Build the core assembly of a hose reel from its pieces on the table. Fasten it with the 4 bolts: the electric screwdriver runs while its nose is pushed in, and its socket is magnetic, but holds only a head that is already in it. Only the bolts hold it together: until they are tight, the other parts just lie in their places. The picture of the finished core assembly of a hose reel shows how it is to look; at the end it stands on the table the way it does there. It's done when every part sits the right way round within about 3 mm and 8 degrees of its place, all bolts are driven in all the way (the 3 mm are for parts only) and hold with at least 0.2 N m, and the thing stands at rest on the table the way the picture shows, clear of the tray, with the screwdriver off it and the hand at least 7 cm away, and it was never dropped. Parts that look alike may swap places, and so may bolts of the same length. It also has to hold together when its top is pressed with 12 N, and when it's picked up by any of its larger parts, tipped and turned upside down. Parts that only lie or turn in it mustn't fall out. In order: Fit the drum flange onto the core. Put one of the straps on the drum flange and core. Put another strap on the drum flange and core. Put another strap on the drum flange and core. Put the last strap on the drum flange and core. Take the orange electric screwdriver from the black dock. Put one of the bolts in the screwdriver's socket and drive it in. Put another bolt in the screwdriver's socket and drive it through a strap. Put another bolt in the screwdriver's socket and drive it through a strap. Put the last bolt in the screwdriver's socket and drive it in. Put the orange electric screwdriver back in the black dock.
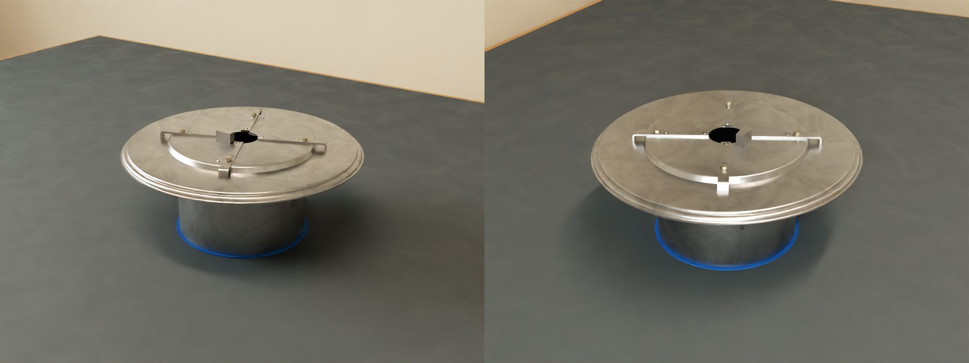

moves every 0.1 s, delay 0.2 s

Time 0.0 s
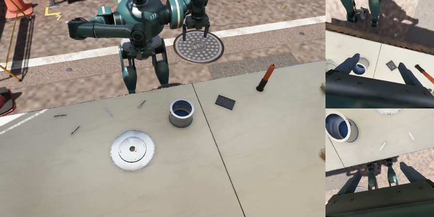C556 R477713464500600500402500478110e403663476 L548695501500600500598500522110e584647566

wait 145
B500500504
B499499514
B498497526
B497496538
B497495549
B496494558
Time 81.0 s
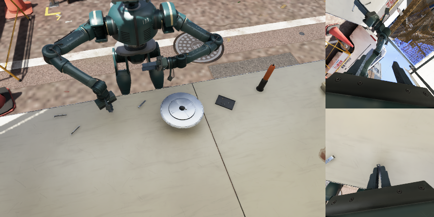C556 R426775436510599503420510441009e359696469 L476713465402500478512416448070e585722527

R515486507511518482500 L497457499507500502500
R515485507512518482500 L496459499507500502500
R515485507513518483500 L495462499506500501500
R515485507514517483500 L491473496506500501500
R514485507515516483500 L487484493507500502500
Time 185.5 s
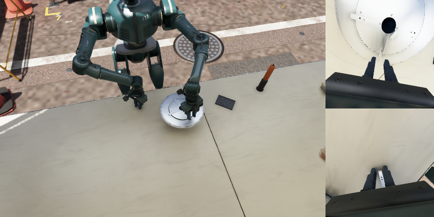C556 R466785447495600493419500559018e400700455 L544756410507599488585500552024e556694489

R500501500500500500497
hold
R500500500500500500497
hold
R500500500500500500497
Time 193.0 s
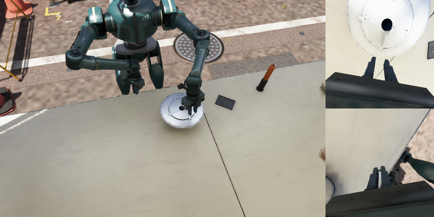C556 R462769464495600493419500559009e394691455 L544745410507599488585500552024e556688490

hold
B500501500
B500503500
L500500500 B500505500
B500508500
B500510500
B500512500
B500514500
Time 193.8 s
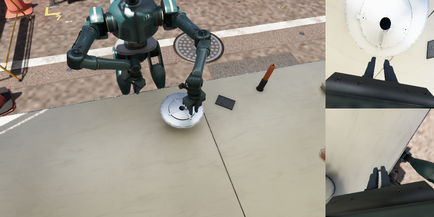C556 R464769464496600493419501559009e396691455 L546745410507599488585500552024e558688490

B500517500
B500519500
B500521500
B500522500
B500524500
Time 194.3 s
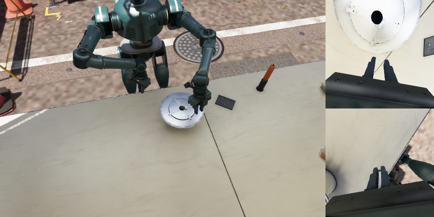C556 R472769466495600493419500559009e404691457 L553745412507599488585500552024e565688492

B500526500
B500528500
B500529500
B500531500
B500533499
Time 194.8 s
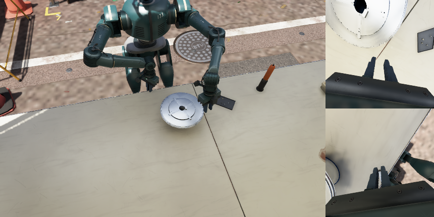C556 R485769469495600493419500559009e417691460 L566745415507599488585500552024e578688495

B500534499
B500535500
B500536500
B500537500
B500538500
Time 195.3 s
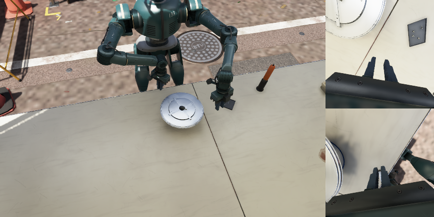C556 R501769473496600493419501559009e433691464 L583745418507599488586500552024e595688498

B500540500
B500540500
B500541500
B500541500
B500541500
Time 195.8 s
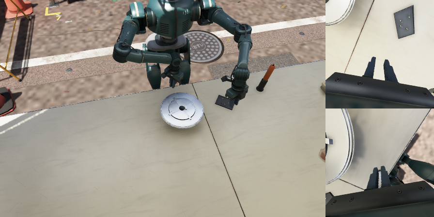C556 R522769477495600493419500559009e453691468 L603745423507599488586500552024e615688503

B500541500
B500541499
B500542499
B500542500
B500541500
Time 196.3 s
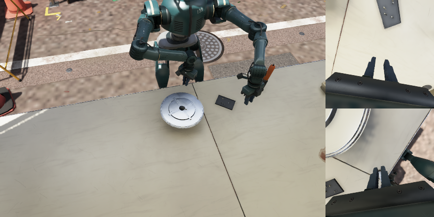C556 R543769482495600493419500559009e475691473 L624745427507599488586500552024e636688507

B500541500
B499540500
B499540500
B500540500
B501539500
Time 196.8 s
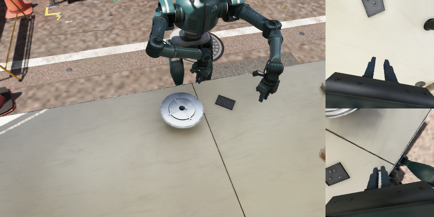C556 R564769486495600493419500559009e496691478 L645745432507599488586500552024e658688512

B500538500
B500536500
B500535500
B500533499
B500532499
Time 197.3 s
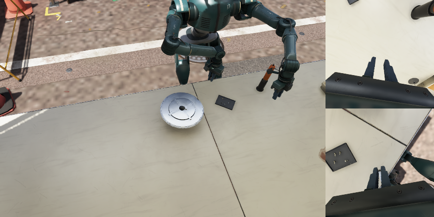C556 R584769491495600493419500559009e516691482 L665745437507599488586500552024e678688516

B500531500
B500530500
B500528500
B500526500
B500524500
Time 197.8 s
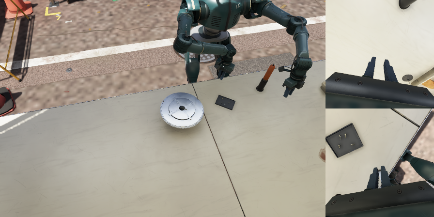C556 R600769494495600493419500559009e532691486 L682745440507599488586500552024e694688520

B500522500
B500520500
B500518500
B500516500
B500514500
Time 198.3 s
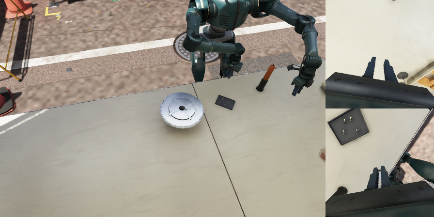C556 R612769497495600493419500559009e544691488 L694745443507599488586500552024e706688522

B500512500
B500510500
B500508500
B500506500
hold
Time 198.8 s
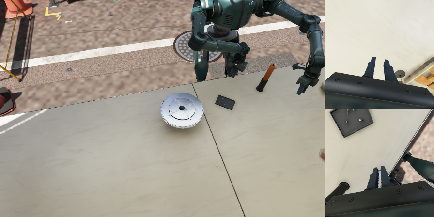C556 R619769498495600493419500559009e551691490 L701745444507599488586500552024e713688524

hold
hold
hold
hold
hold
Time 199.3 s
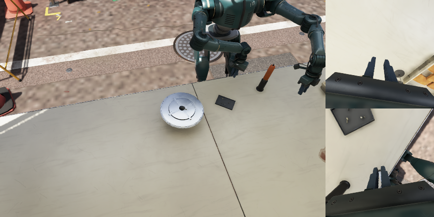C556 R621769499495600493419500559009e553691490 L702745444507599488586500552024e715688524

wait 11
R499499499500501500500
R496497497500506500500
R492495493500512499500
R487491489499521498500
R482487486499529498500
R477484482499536497500
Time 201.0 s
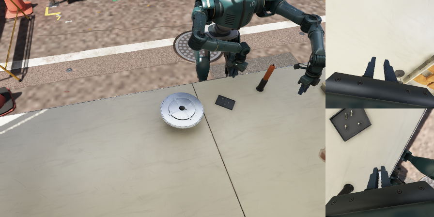C556 R618768497496600493427501569009e551691491 L702745444507599488586500552024e715688524

R474483478499541497500
R472483478500542497500
R471484477500543497500e471492512
R471487476499543498500
R472491476499542498500
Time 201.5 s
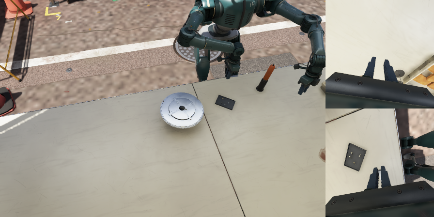C556 R605759487497600495489504599009e536688495 L702745444507599488586500552024e715688524

R472493475500543498500
R471492474500543498500
R471492474499542498500
R471492475499542498500e484497511
R471492475500542498500
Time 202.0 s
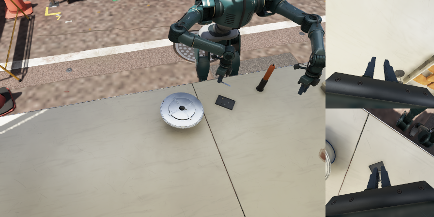C556 R590754473498600497563504578009e523687501 L702745444507599488586500552024e715688524

R470492475500543499500
R469493475500543499500
R469493475500543499500
R470494475500543499500
R470495475500543499500e497497504
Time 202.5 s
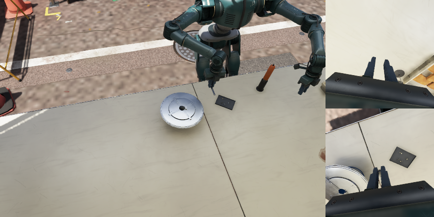C556 R574750460499600498599501511009e516686506 L702745444507599488586500552024e715688524

R470498475500542499500
R471500475500541499500
R473504476501539499500
R476509479501535500500
R482512485500526500500
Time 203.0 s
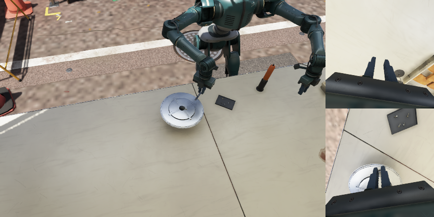C556 R558749447500600499578499438009e514686508 L702744444507599488586500552024e715689524

R487514491500517500500
R493514495500509500500
R498512497
R500509499
R500506501
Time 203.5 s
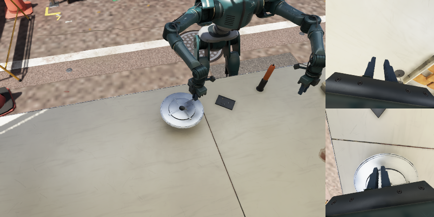C556 R551755441501600500551500414009e516689507 L702745444507599488586500552024e715689524

hold
hold
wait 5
R500500500500501500500
hold
hold
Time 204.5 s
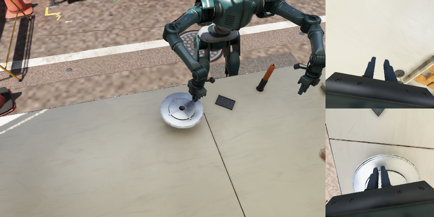C556 R551757441501600500552500414009e516690506 L702745444507599488586500552024e715689524

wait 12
R500501500
R500503499
R500504499
R500505499
R500504499
R500504499500501500500
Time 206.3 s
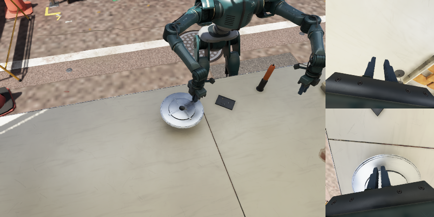C556 R551758441501600500551500414009e516691506 L702745444507599488586500552024e714689524

R501503499
R500502499
R500501499
R500501500
hold
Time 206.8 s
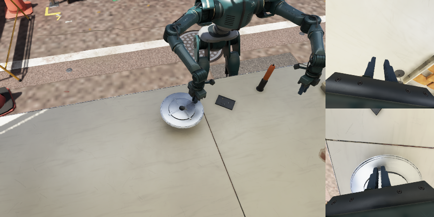C556 R551760440501600500550500414009e517692506 L702745444507599488586500552024e714689524

hold
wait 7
R500500499
hold
hold
hold
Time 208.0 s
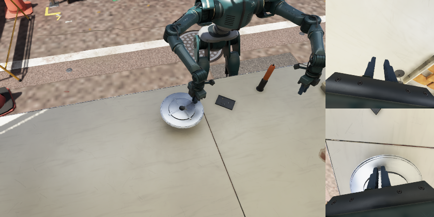C556 R551761440501600500550500414009e517692506 L702745444507599488586500552024e715689524

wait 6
R500500500500500500508
hold
hold
hold
hold
hold
R500498500500500500507
R500496500
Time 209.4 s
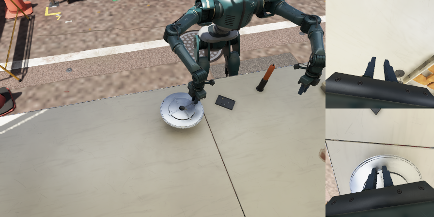C556 R551761440501600500550500414017e517692505 L702745444507599488586500552024e715689524

R500493500
R500491500
R500490500
R500491500
R500493500
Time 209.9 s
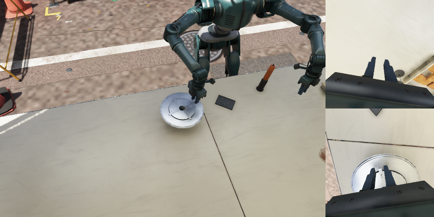C556 R551757440501600500550500414024e517691506 L702745444507599488586500552024e715689524

hold
R500499500
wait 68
R501497500500498500500
R503493501500496500538
R508485504500489500500
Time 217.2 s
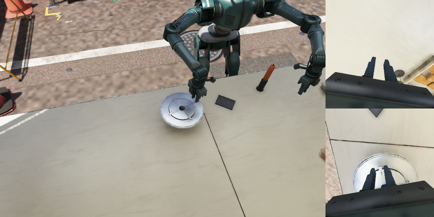C556 R551755440501600500550500414024e516690506 L702745444507599488586500552024e715689524

R514478507499481500500
R520473510498473500500
R527469512497464500500
R530467513497459500500
R532467514498457501500
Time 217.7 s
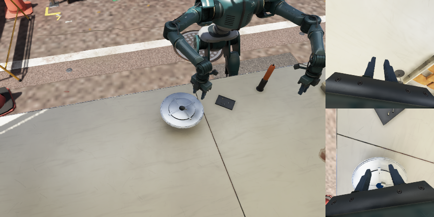C556 R557746443501600499572499430054e516687507 L702745444507599488586500552024e715689524

R534469515497457501500e509485497
R536474515497457502500
R538479517497457502500
R541484518497456502500
R541489518497456503500
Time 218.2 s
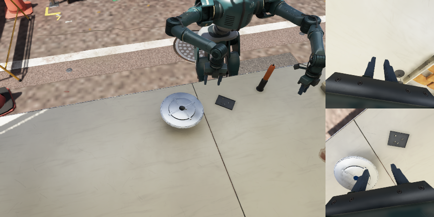C556 R574730450501600494600499500062e519680506 L702745444507599488586500552024e714690524

R542492518497456503500
R543494518497456503500e521492489
R543495518496457504500
R544495518496457504500
R545495518496457505500
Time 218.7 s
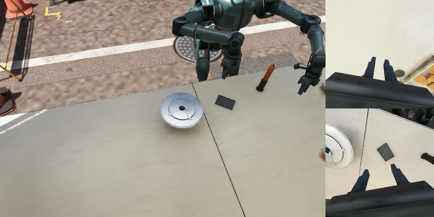C556 R596724460503599490569506573062e529677501 L702745444507599488586500552024e714689524

R546494518496456505500
R545494518496456505500
R544494519496456506500
R544494519496457507500e538492496
R544495519496457507500
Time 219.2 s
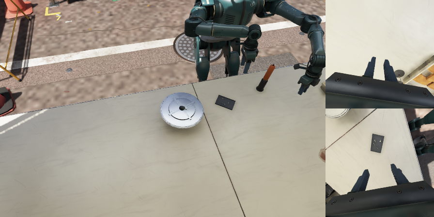C556 R620721469504599484496516599062e545674495 L702745444507599488586500552024e715689524

R543496519496457507500
R542499519496457507500
R543503519495457508500
R543509518495457508500
R542513518495457509500
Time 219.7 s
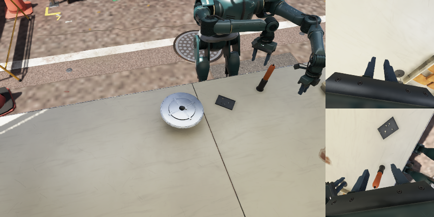C556 R643719479504598480425516564062e565671494 L702744444507599488586500552024e714689524

R538514516496460509500
R532513514496465508500
R524511510497473505500
R517508507498481504500
R509504504499490502500
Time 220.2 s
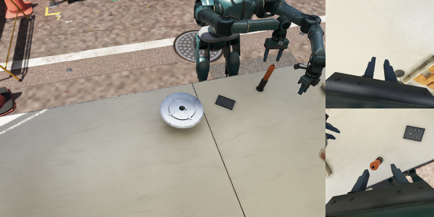C556 R663725488505597476400504496062e585674496 L702745444507599488586500552024e714689524

hold
hold
R500500500
hold
hold
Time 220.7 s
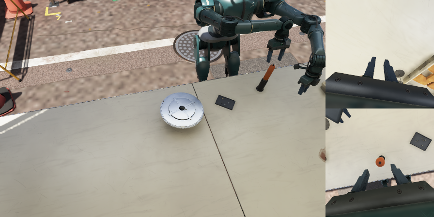C556 R668727490506597475402500478062e590675497 L702745444507599488586500552024e714689524

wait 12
R500501499
R500504498
R500508497
R501515496
R501521494
R500526493
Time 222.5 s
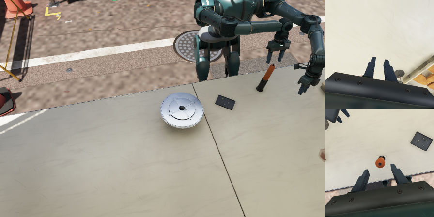C556 R668729489506597475402500478062e590676497 L702745444507599488586500552024e714689524

R500528493500500500482
R500526493
R500522495
R500517496
R500512496
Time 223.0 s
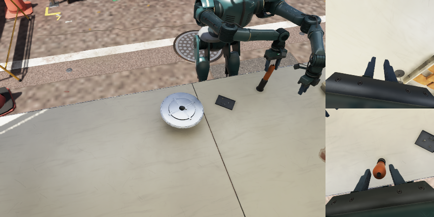C556 R668743485506597475402500478048e590682495 L702745444507599488586500552024e714689524

R501508497
R501505498
R501502499
hold
R500500500
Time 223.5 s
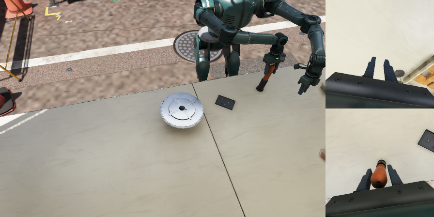C556 R669748484506597475402500478044e591686495 L702745444507599488586500552024e714689524

R500500500500500500460
R500500500500500500460
R500500500500500500460
hold
hold
hold
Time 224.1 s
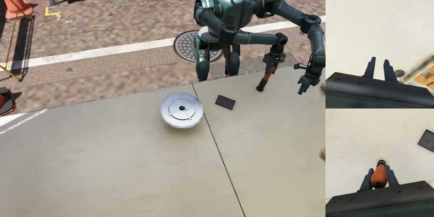C556 R669748484506597475402500478032e591686495 L702745444507599488586500552024e714689524

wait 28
R500498500
R500495500
R500489500
R500481500
R500473500
R500465500
R500458500
